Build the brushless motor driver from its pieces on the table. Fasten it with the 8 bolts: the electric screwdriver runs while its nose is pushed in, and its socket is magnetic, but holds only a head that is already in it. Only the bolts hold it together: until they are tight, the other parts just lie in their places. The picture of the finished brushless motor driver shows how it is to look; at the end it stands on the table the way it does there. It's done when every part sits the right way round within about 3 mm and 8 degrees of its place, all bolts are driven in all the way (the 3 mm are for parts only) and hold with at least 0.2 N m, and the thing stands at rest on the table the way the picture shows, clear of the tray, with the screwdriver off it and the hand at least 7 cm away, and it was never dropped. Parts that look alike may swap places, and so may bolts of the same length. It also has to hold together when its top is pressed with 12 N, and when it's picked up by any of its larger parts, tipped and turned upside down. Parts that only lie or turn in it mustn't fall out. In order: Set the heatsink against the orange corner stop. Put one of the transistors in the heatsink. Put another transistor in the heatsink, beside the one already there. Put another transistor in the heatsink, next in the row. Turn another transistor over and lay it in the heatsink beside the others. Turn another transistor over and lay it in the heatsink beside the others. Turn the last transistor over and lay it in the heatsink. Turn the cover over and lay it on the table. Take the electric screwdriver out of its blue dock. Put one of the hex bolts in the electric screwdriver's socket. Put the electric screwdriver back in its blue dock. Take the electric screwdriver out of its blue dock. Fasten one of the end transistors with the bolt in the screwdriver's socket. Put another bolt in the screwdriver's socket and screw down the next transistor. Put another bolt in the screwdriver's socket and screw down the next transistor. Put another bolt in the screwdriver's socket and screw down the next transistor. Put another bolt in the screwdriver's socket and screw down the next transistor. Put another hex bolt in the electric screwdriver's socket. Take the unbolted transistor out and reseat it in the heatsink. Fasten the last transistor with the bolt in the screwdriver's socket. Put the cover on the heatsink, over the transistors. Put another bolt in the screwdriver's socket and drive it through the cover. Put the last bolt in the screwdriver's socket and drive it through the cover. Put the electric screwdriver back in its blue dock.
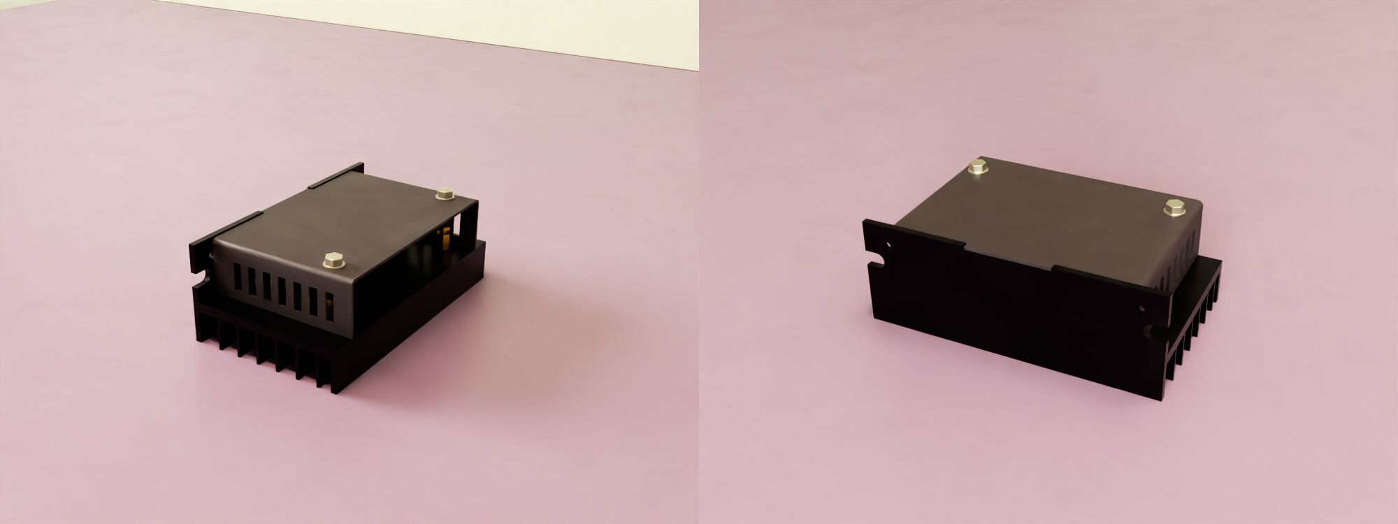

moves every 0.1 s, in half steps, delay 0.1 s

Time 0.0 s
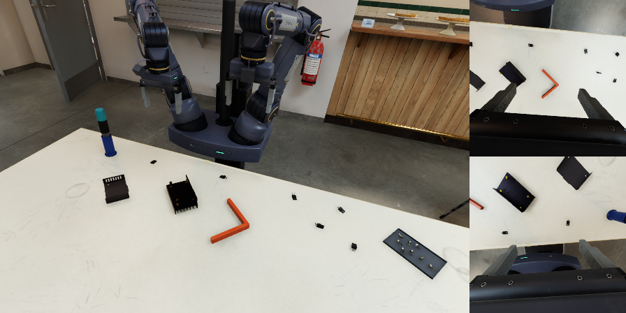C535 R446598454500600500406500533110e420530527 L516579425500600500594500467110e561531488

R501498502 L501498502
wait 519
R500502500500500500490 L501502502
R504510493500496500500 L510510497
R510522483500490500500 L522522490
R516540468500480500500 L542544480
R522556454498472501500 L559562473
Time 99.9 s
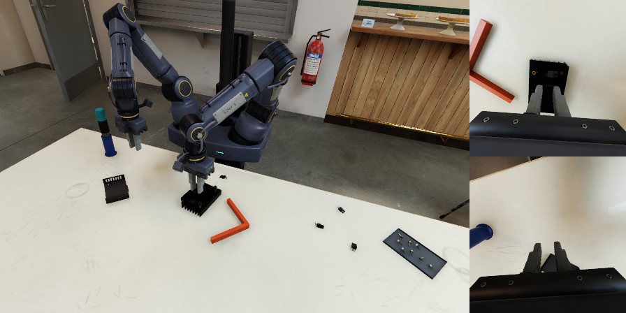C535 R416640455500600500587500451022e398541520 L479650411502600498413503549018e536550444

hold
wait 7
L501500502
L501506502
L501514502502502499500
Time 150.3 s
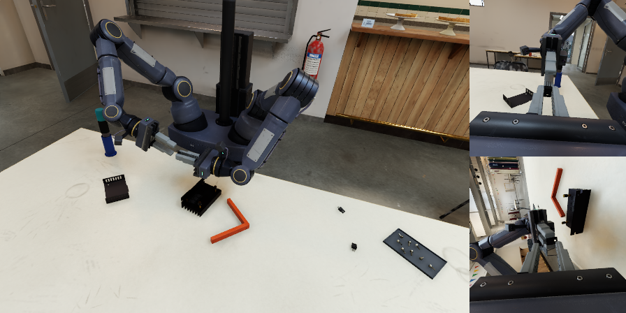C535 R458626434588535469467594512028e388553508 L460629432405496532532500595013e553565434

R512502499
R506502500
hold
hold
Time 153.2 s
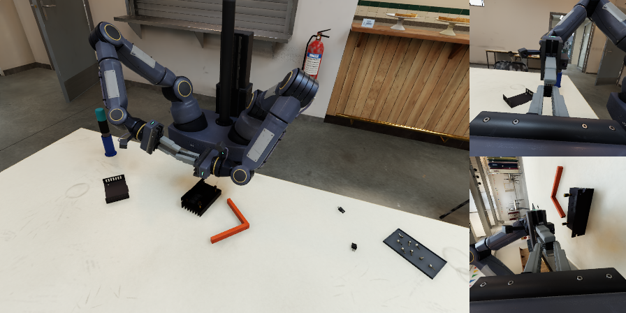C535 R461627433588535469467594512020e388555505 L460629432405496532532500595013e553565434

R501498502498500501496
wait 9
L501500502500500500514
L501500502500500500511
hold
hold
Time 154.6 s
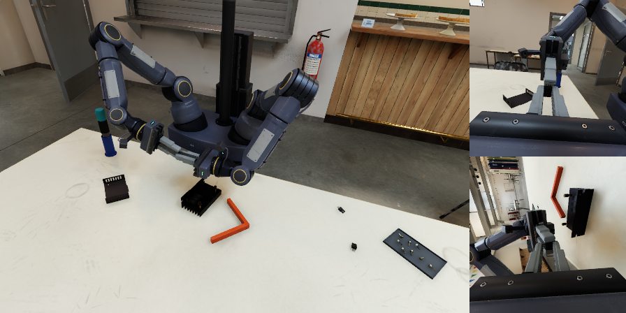C535 R461628433588535469467594511018e388555505 L460629432405496532532500595013e553565434

hold
hold
L502498501
R495496504 L510498499
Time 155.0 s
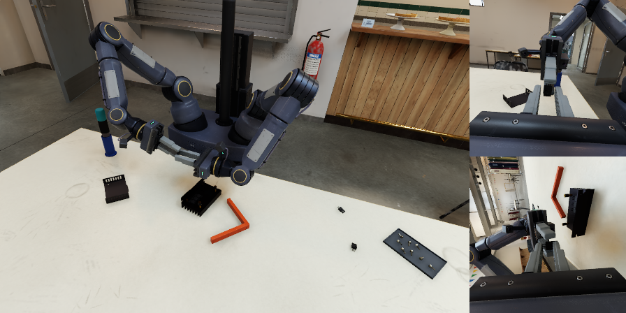C535 R461627433588535469467594511018e388555505 L460629432405496532532500595024e553565434

R487494506 L522500496
R481498505505500509500 L545500489498500494500
R479504506509500518500 L565502482494500487500
R487514504517502531500 L581504479490500472500
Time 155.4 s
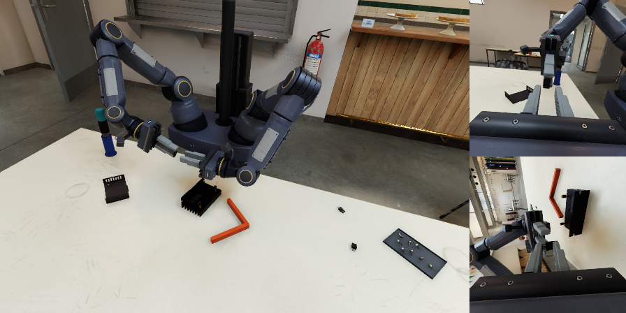C535 R458627433587539469463592513018e388553507 L467629430405499532532500595024e555564435

R491524498520504540500 L586508480487500460500
R495528495521504544500 L590510479485500452500
R495528495521504546500 L591514476484500450500
R496528495521506546500 L591514476482502451500
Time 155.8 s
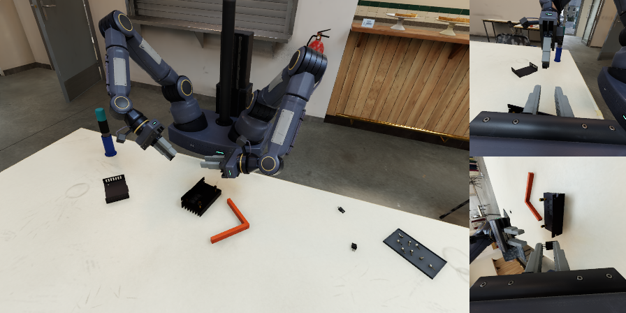C535 R456632433572565475440576526018e399545507 L485631425409529531532500595024e559552446

R495526497521506546500 L595512477481502449500
R493526498519506546500 L598510479483500449500
R493526498519506546500 L596508479484500450500
R493526496519508546500 L595508477484500450500
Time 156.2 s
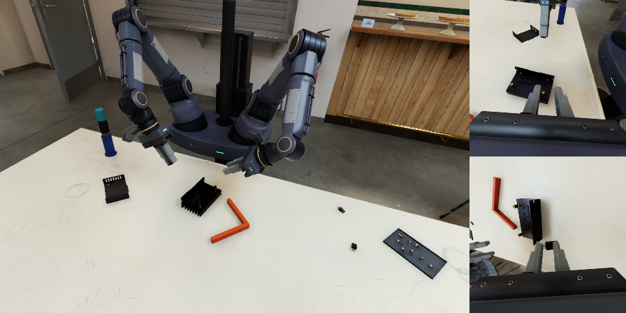C535 R455638432546588484421548538018e413539502 L505634421426562525532500595024e560542458

R493524496519508546500 L595508475481502449500
R491520496517508545500 L597508475481502449500
R491520498514506544500 L599506476483500449500
R494514500512504534500 L597506477484500450500
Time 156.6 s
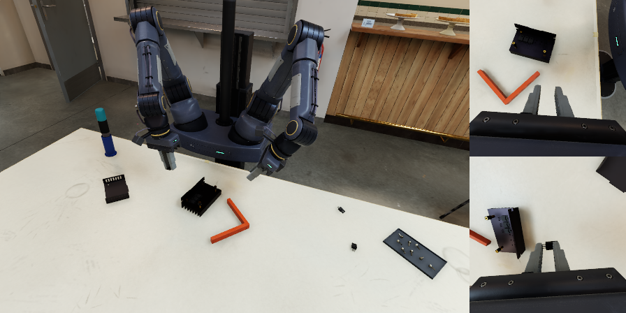C535 R453643430514599495413515547018e429538495 L526635415452586516532500595024e559537467

R496510501508504523500 L597504475484500450500
R496504501503502512500 L592502474484502450500
L587500476485502454500
L569500480487500462500
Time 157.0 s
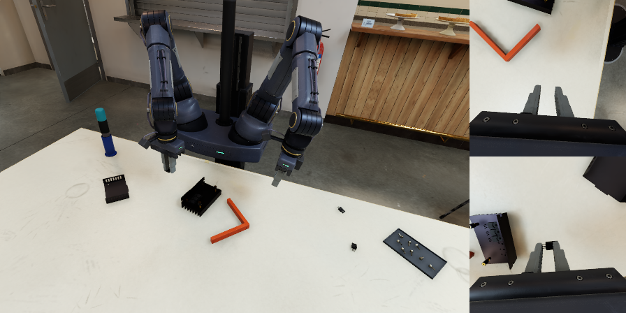C535 R453645430499600500413499549018e439539491 L546636410485599506532500595024e558535471

L547498489491500476500
L522498498494500487500
hold
hold
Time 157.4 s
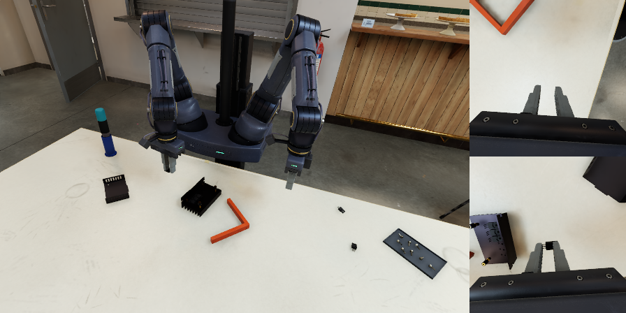C535 R453645430499600500413499549018e439539491 L554636407500600500532500595024e557534473

hold
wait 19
R502498501
R513500496
R528502490499500498500
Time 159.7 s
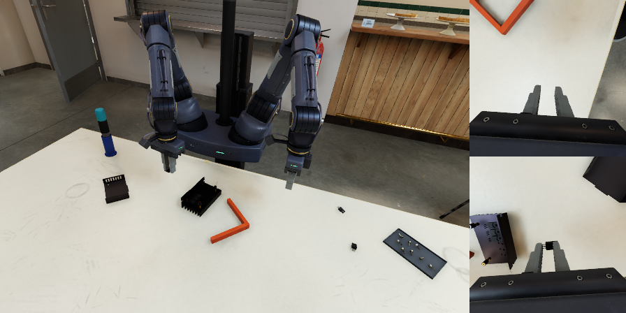C535 R453645430499600500413499549018e439539491 L554636407500600500532500595024e557534473

R554504478
R577504470
R594506463499500498500
R595510461
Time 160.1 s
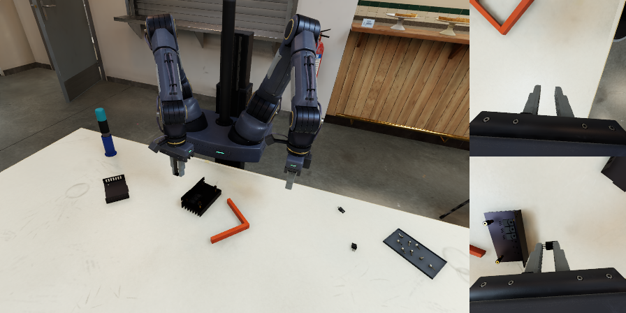C535 R461646427500600500413500549018e445542487 L554636407500600500532500595024e557534473

R584518466499498498500
R563526474
R537536485
R517542495498500499500
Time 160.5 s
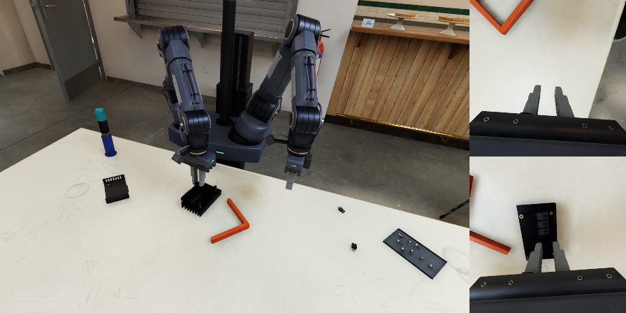C535 R479649419501600500412501548018e455549480 L554636407500600500532500595024e557534473

R502536501
R497524505499500498500
R497510503
R499502502
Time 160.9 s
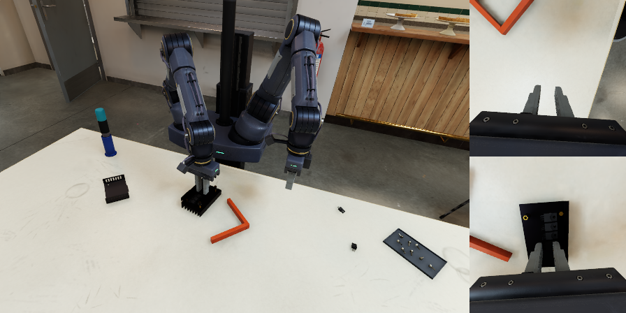C535 R483657418502600499412502548018e457552477 L554636407500600500532500595024e557534473

hold
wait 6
R499500502
R499504502500502500500
R499506502
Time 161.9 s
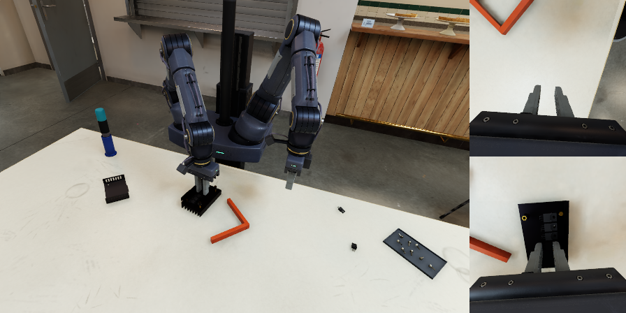C535 R483658418502600500412502548018e457553476 L554636407500600500532500595024e557534473

R501506502
R501506502
R499506502
R499498502
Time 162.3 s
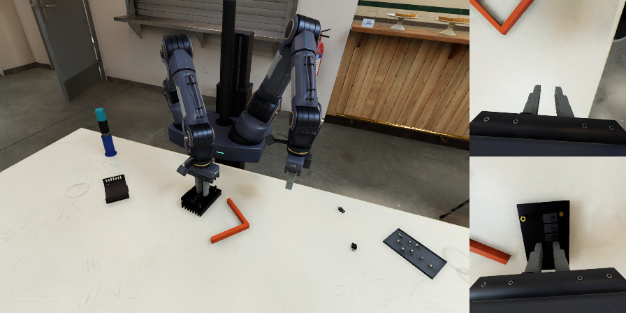C535 R483659418502600500413502549018e458553476 L554636407500600500532500595024e557534473

hold
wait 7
R499502502
hold
R499504502
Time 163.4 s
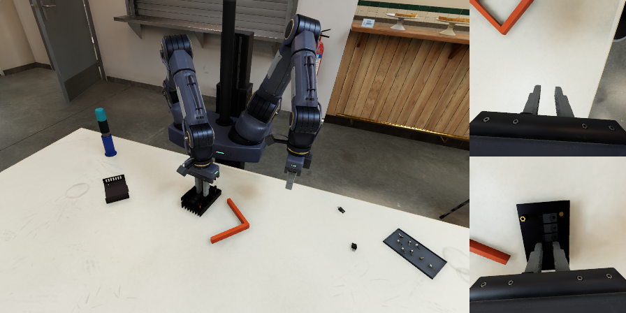C535 R483659418502600500413502549018e457553476 L554636407500600500532500595024e557534473

hold
hold
hold
hold
hold
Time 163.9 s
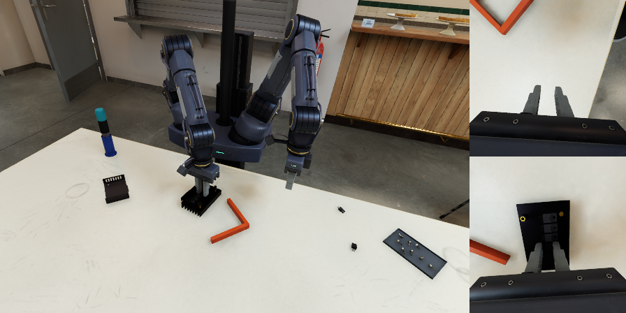C535 R483660418501600500413502549018e458553476 L554636407500600500532500595024e557534473

hold
hold
hold
hold
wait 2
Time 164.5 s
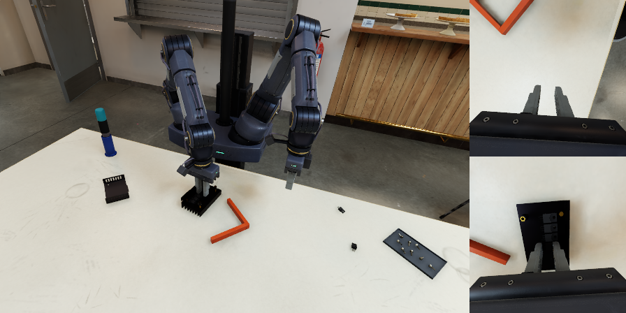C535 R483660418501600500413501549018e458553476 L554636407500600500532500595024e557534473

hold
hold
hold
hold
hold
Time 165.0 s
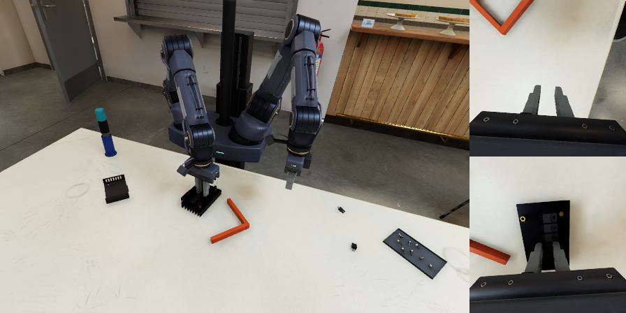C535 R483660418501600500413501549018e458553476 L554636407500600500532500595024e557534473

hold
hold
hold
hold
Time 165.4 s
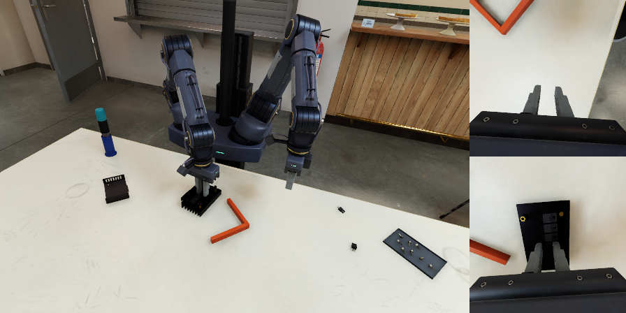C535 R483660418501600500413501549018e458553476 L554636407500600500532500595024e557534473

hold
hold
hold
hold
hold
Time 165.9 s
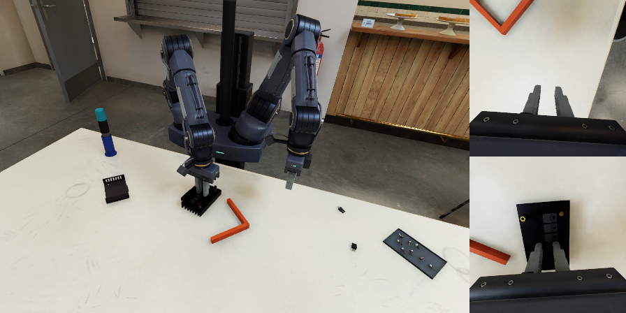C535 R483660418501600500413501549018e458553476 L554636407500600500532500595024e557534473

hold
hold
hold
hold
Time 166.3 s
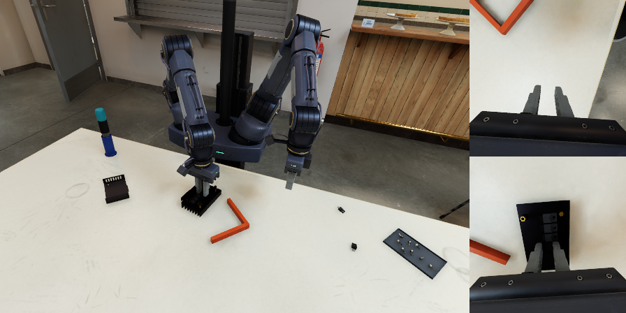C535 R483660418501600500413501549018e458553476 L554636407500600500532500595024e557534473

hold
hold
hold
hold
hold
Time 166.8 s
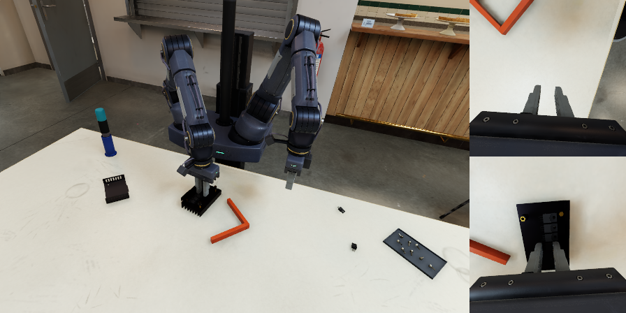C535 R483660418501600500413502549018e458553476 L554636407500600500532500595024e557534473

hold
hold
hold
hold
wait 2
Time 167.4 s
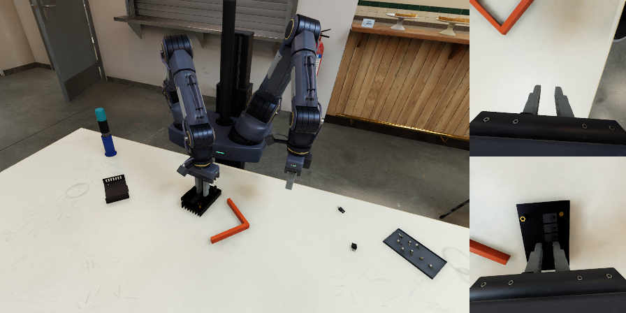C535 R483660418501600500413502549018e458553476 L554636407500600500532500595024e557534473

hold
hold
hold
hold
hold
